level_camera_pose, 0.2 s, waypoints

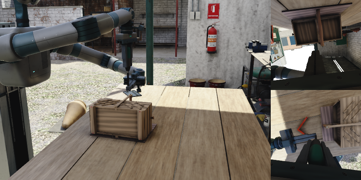R -47 260 1471, 0 100 0, -55 0 -83, 32. L -44 395 1481, -24 8 -97, 97 0 -24, 2. Base. Camera 1329, 0 26 96, 100 2 0
R488565618500600500445500417032 L489599620476508403597500476002 B500500500

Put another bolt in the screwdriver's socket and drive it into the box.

R488567618500600500445500417023 L489598620476507403597500476000
